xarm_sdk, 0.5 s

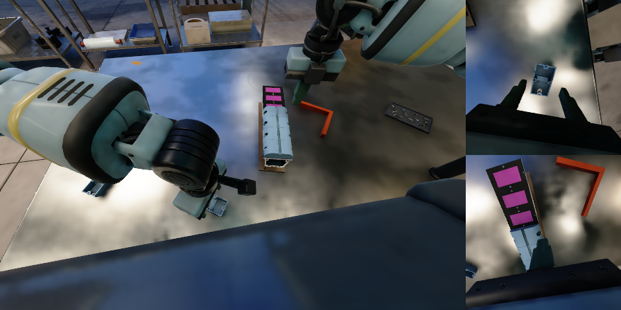R 528 -247 913, 0 0 -100, -26 -97 0, 0. L 322 28 820, 0 0 -100, -82 57 0, 66. Base. Camera 209 -11 1202, 51 -9 -85, -17 -99 0
right.set_servo_cartesian([528.5, -246.5, 913.5, -179.8, -0.1, -15.1])
right.set_gripper_position(0)
left.set_servo_cartesian([322.3, 28.1, 820.0, 179.8, 0.0, -124.9])
left.set_gripper_position(506)
base.move(0.0, 0.0, 0.0)

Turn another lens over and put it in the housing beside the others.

right.set_servo_cartesian([528.3, -246.8, 913.6, -179.9, -0.1, -15.0])
right.set_gripper_position(3)
left.set_servo_cartesian([322.9, 26.0, 790.7, 179.3, 0.9, -124.4])
base.move(0.0, -0.2, 0.0)
